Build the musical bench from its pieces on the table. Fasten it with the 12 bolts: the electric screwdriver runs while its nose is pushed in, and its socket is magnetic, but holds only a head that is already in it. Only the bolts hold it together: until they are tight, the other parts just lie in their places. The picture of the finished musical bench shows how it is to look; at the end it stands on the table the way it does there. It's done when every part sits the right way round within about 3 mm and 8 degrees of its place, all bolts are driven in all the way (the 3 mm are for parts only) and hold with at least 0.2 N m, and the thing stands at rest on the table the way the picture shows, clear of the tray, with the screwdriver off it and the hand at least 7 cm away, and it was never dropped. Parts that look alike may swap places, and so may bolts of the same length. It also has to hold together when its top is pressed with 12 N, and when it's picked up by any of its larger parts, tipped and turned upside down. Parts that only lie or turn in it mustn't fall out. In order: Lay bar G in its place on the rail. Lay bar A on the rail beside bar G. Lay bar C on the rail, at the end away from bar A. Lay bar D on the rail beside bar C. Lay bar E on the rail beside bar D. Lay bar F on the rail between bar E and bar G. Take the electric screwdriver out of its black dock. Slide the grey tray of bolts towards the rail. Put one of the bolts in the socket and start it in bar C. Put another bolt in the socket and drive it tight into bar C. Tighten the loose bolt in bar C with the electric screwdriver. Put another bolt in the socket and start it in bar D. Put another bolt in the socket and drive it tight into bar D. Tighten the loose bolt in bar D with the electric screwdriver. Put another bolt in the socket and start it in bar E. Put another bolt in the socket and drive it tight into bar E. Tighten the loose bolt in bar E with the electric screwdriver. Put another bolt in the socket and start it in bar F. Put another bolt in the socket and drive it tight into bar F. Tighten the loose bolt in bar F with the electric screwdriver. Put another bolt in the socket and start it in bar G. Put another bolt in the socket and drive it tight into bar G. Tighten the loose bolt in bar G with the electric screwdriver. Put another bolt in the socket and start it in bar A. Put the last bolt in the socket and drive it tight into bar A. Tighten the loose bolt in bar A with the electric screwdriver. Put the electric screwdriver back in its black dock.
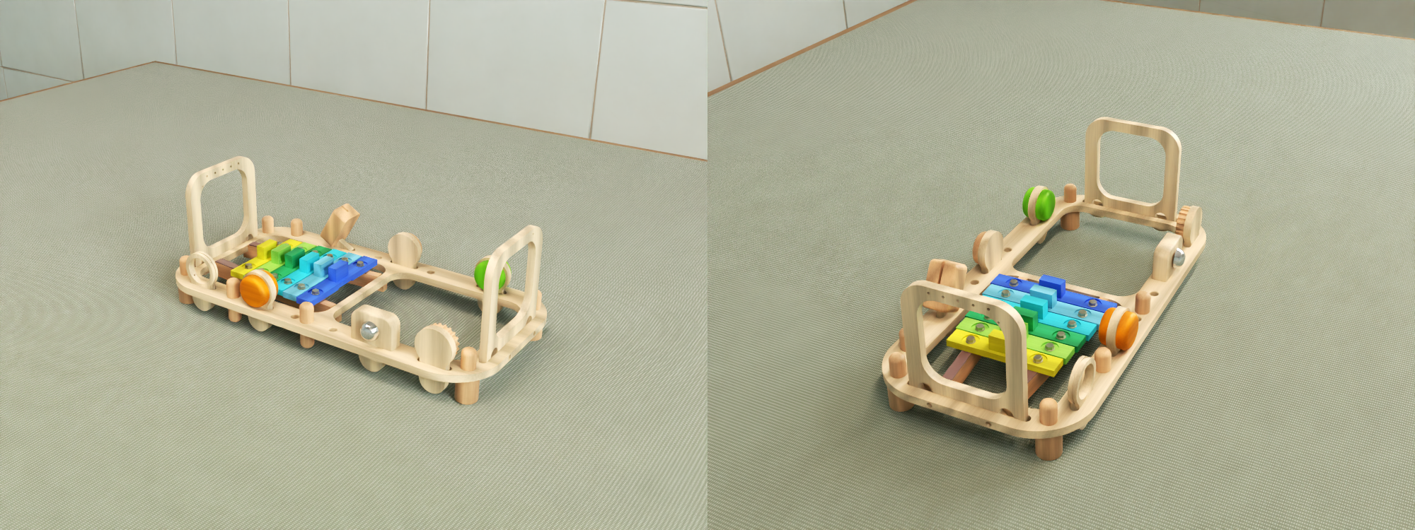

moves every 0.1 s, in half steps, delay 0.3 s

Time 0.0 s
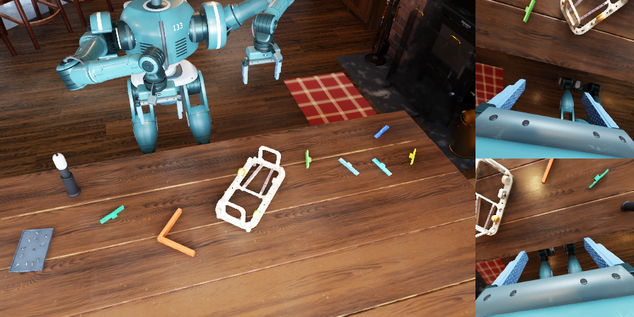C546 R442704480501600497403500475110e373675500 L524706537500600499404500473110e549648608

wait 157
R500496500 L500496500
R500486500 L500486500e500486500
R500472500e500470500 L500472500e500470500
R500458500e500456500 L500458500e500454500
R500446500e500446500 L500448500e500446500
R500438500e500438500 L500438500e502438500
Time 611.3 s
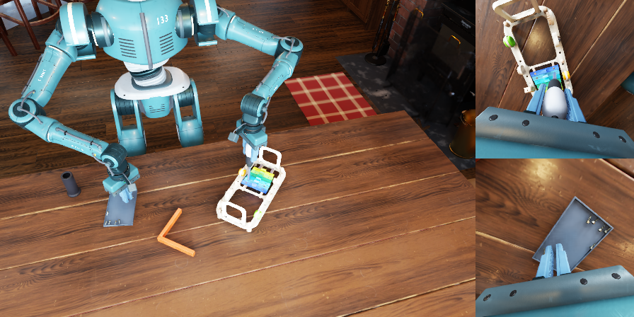C546 R410767447502600497438500422007e340695472 L513735468499600500445500584034e546673536

L504500499
L504500501
hold
L498500502
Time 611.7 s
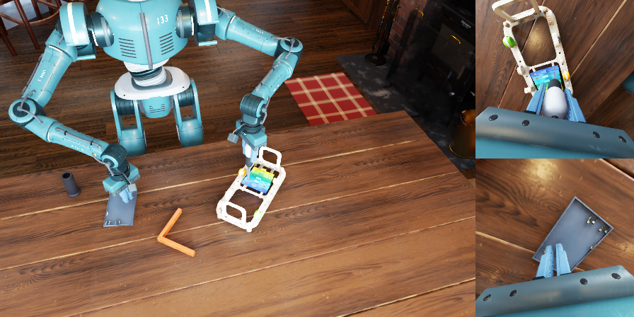C546 R410767447502600498438500422007e340695472 L513735468499600500445499584034e546673535

L496500503
L496500501
L498500498
L499500496
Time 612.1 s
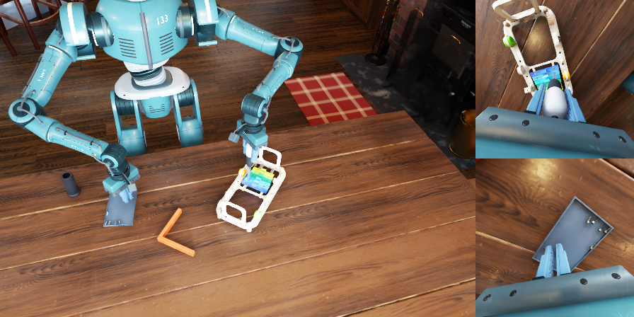C546 R410767447502600497438500422007e340695472 L513735468499600500445499584034e546673536

hold
L504500497
hold
L502500500
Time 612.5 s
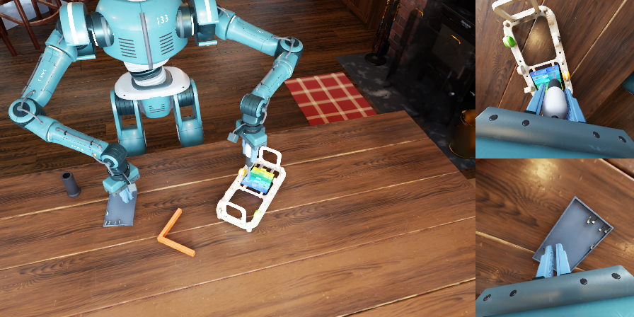C546 R410767447502600497438500422007e340695472 L513735468500600500445500584034e546674536

L498500502
hold
L498500500
hold
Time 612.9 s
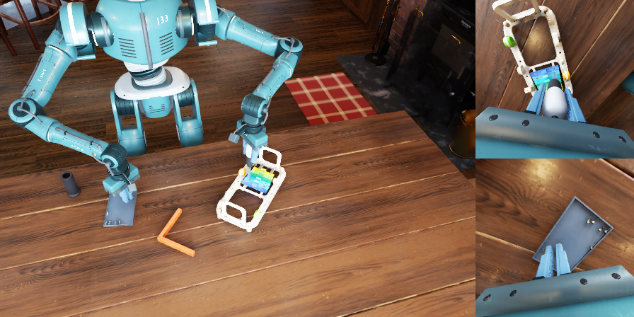C546 R410767447502600497438500422007e340695472 L513735468499600500445499584034e546674536

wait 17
L500504500
L500508500
hold
L500508498
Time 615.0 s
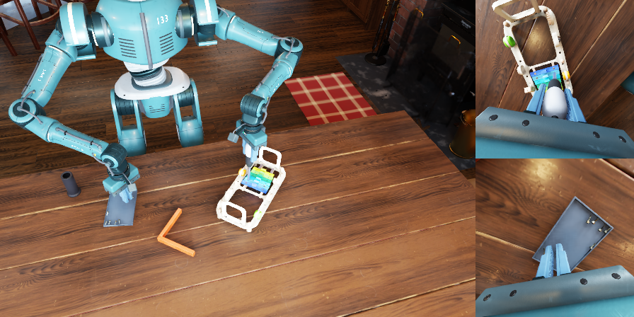C546 R410767447502600497438500422007e340695472 L513735468499600500445500584034e546674536

L500510500
L500510500
L500510500
hold
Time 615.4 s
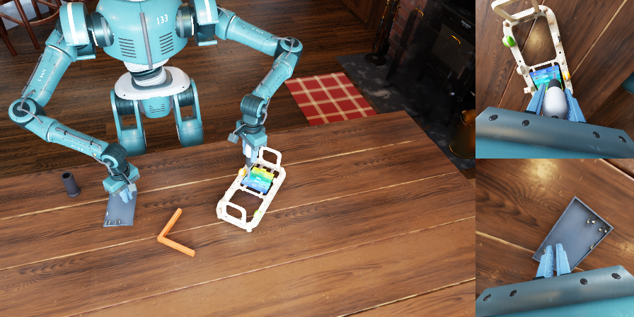C546 R410767447502600497438500422007e340695472 L513736468499600500445499584034e546674536

L500510500
L500510500
L500512500
hold
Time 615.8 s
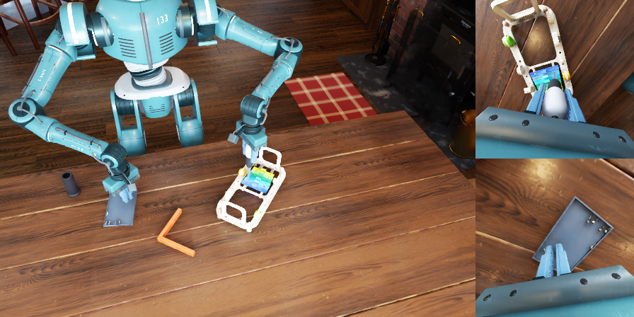C546 R410767447502600497438500422007e340695472 L513736468499600500445500584034e546674536

hold
hold
hold
L500512500
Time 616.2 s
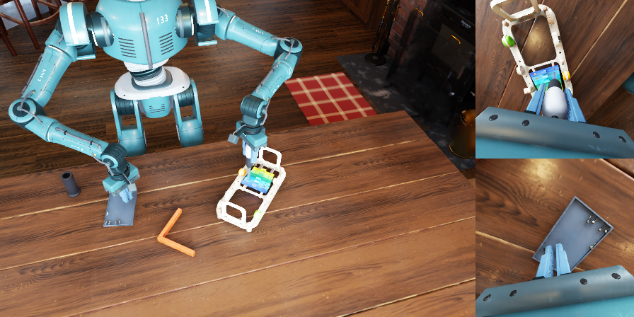C546 R410767447502600497438500422007e340695472 L513736468499600500445500584034e546674536

hold
hold
hold
hold
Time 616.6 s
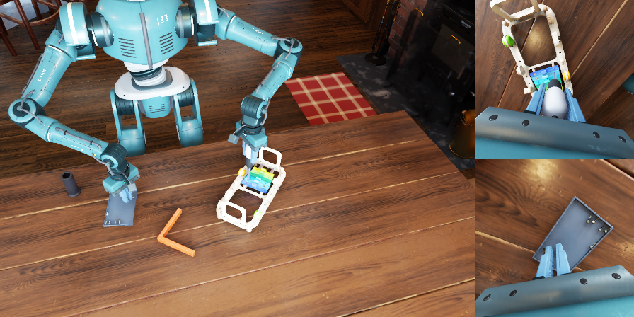C546 R410767447502600497438500422007e340695472 L513737468499600500445500584034e546674536

hold
hold
hold
Le490560510
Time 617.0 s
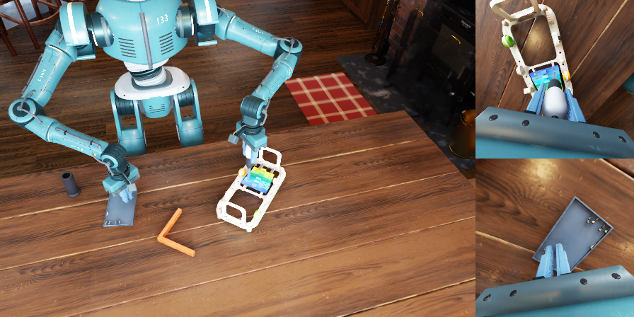C546 R410767447502600497438500422007e340695472 L513737468499600500445500584034e546674536

hold
L500512500
hold
hold
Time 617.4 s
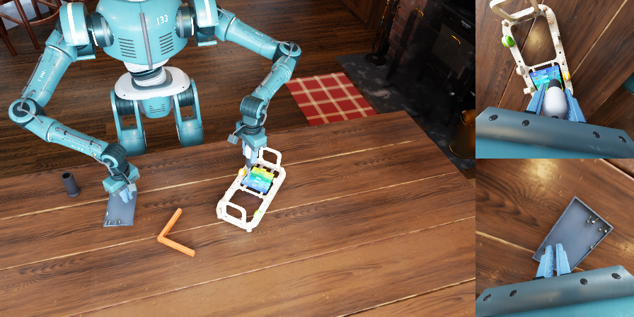C546 R410767448502600497438500422007e340695472 L513737468500600500445500584034e545678536

L500510500
hold
L500512500
hold
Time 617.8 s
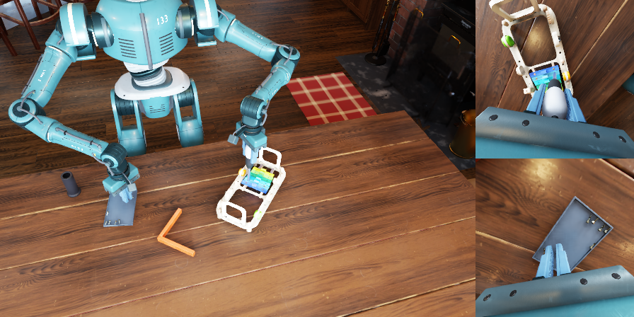C546 R410767447502600497438500422007e340695472 L513737468499600500445500584034e544681536

hold
hold
hold
hold
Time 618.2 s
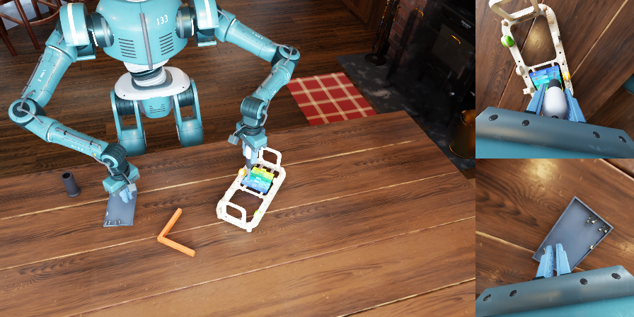C546 R410767447502600497438500422007e340695472 L513737468499600500445500584034e544681537

L500512500
hold
hold
hold
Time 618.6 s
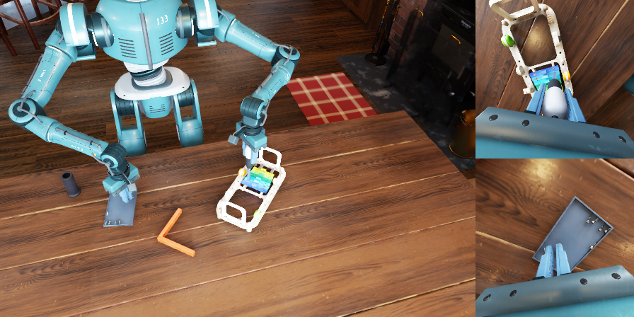C546 R410767447502600497438500422007e340695472 L513737468499600500444500583034e544682537

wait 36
R498502500
R496504503
R494506503
R494508503
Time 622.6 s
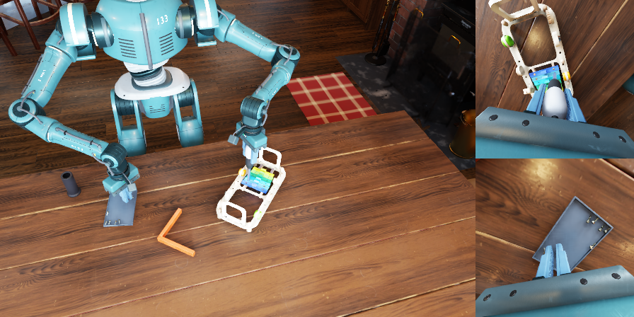C546 R410767448502600497438500422007e340695472 L513737468499600500445500584034e544682537

R493510503
R493510503
R496510503
R500510502
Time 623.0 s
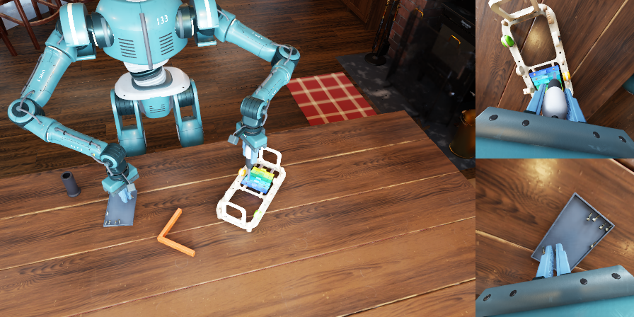C546 R408768448502600497438500422007e339695472 L513737468499600500445500584034e544682537

R502512502
R500512500
R500510500
R500510498
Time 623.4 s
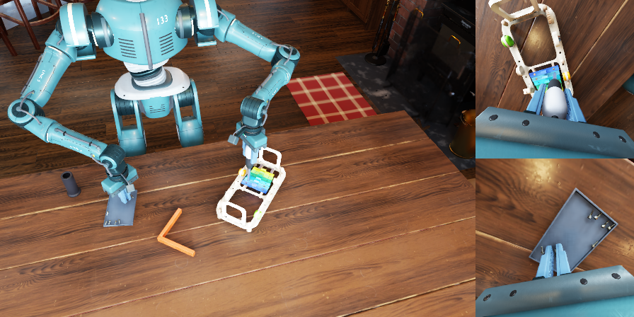C546 R408770449502600497438499422007e338696473 L513737468499600500445500584034e544682537

R500500500
hold
hold
hold
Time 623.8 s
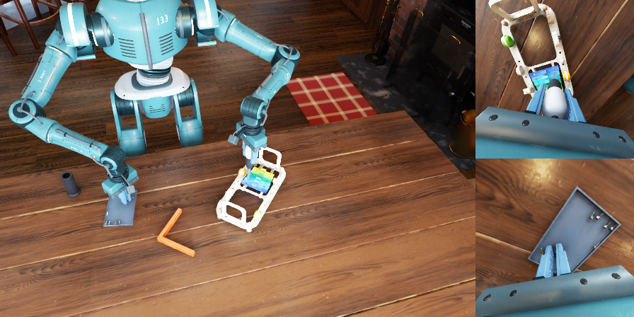C546 R408772449502600497438499422007e339696473 L513737468499600500445500584034e544682537

hold
hold
R502502498500500500493
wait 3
R500500500
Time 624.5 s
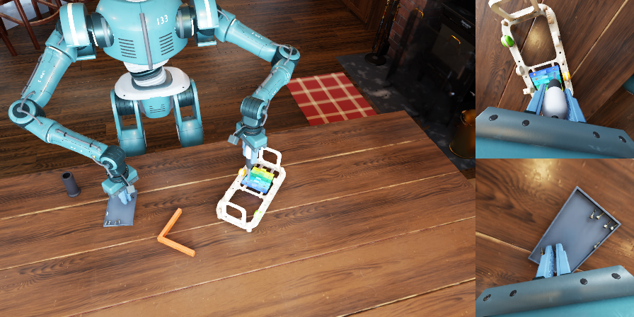C546 R408772449502600497438500422004e338697473 L513737468499600500445500584034e544682537

R500498498
R500492498
R502486498
R502484500
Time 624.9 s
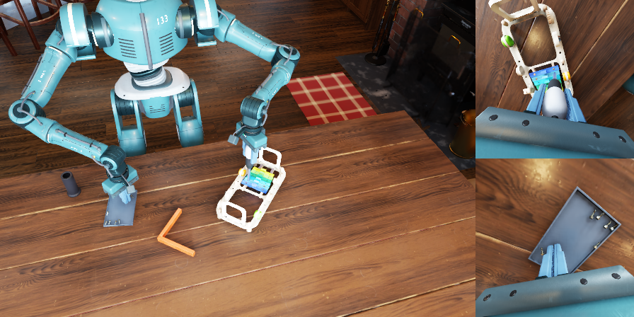C546 R408772449503600497438500422002e339697473 L513737468499600500445500584034e544682537

hold
hold
hold
hold
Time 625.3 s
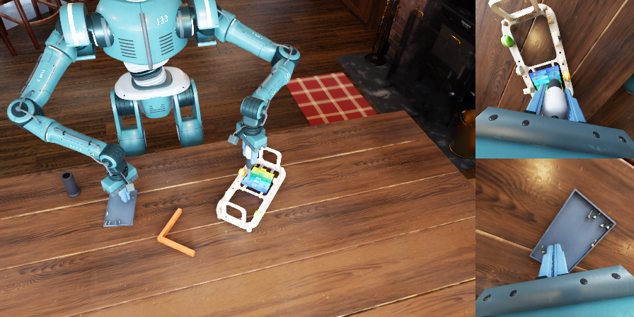C546 R408769449503600497438499422002e338696473 L513737468499600500445500584034e544682537

hold
R500500500
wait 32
L500510500
L500508500
L500506500
L502502502498500502500
L506500497501500506500
L511500494504500511500
L520502488510500519500
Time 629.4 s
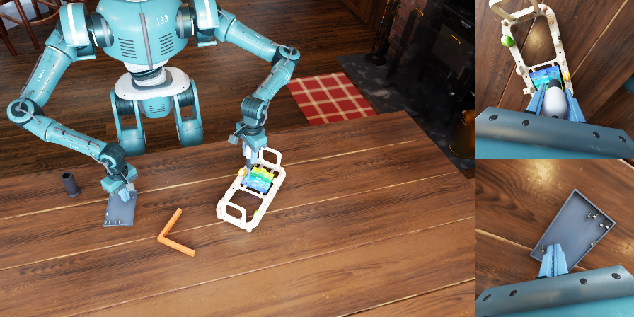C546 R408769449502600497438499422002e338695473 L513737468499600500445500584034e544681537

L526504487511500524500
L532508486513500528500
L533510483516500530500
L533512483516500530500
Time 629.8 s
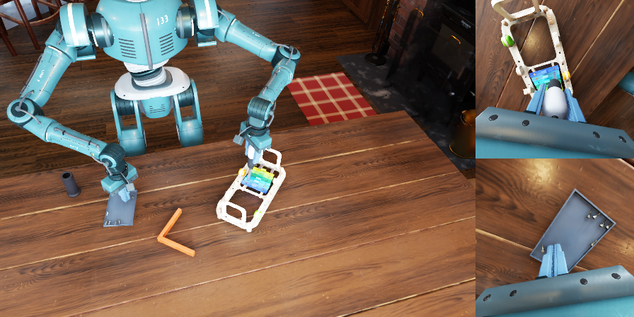C546 R408769449502600497438500422002e338695473 L515736467491600504445492583034e544681536

L530510484515500526500
L526504489510500520500
R500500500 L519496490507500513500
L509484494
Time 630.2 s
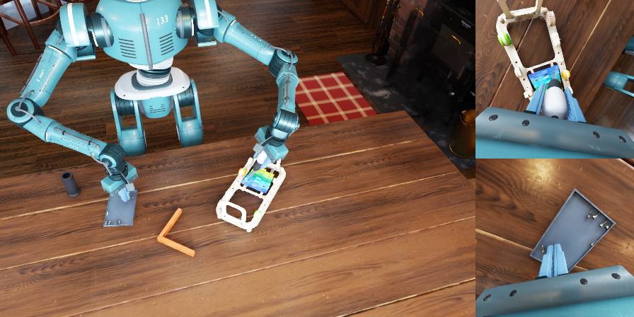C546 R408769449502600497438499422002e338695473 L522738464469594515450470581034e541682531

L502478498500500498500
L498472500496500489500
L498472502490500481500
L498474500485500472500
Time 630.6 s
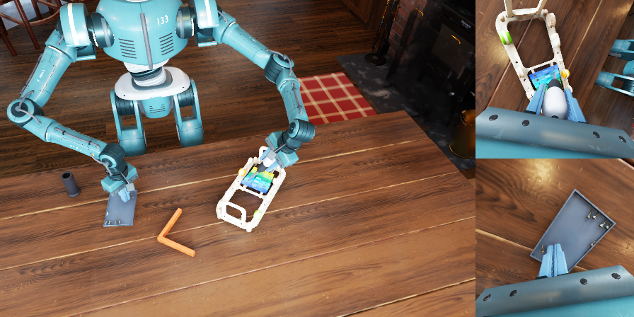C546 R408769449502600497438499422002e338695473 L525737462459589520454461579034e538682525

R500500500 L502478498481500467500
L503480495481500465500
L505484493483500467500
L503490495487500474500
